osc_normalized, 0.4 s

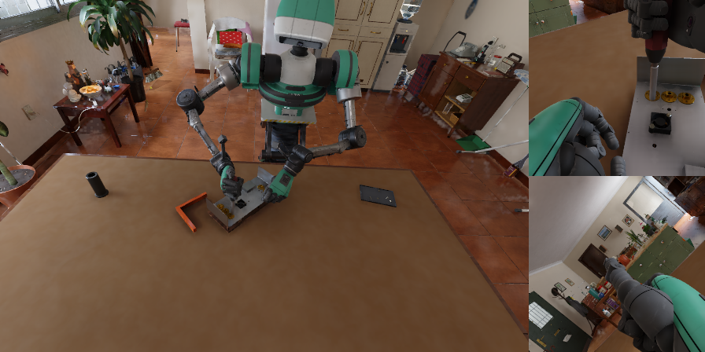R 619 -180 969, 48 87 7, 86 -49 14, 0, tips 66 94 80, 21 36 68, 5 32 58, -11 29 54, -27 36 67. L 522 -126 825, -13 -49 -86, -97 25 0, 1, tips 17 -35 107, 18 -59 107, 6 -43 74, -10 -40 66, -21 -40 60. Base. Camera 1157 -175 1515, -74 5 -68, 1 100 7

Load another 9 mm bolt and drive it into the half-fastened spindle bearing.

[-0.009, -0.019, 0.088, 0.000, 0.000, 0.000, 1.00, 0.000, 0.000, 0.000, 0.000, 0.000, 0.000, 0.000, 0.000, 0.000, 0.000, 0.000, 0.000, 0.000, 0.000, 0.000, 0.000, 0.000, 0.000, 0.000, 0.000, 0.000, 0.98, 0.000, 0.000, 0.000, 0.000, 0.000, 0.000, 0.000, 0.000, 0.000, 0.000, 0.000, 0.000, 0.000, 0.000, 0.000, 0.000, 0.000, 0.000]
